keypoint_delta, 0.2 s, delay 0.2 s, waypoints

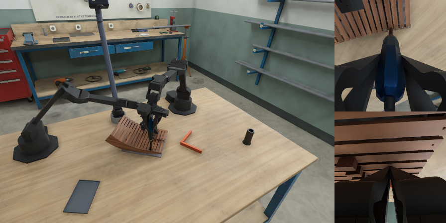R -34 703 860, 57 82 -10, 17 0 98, 0. L -58 561 724, -10 98 -18, 91 2 -41, 27. Camera 751, 2 54 84, 100 -4 0

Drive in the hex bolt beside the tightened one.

R502499500497502500497502500 L496500501499500502508502498
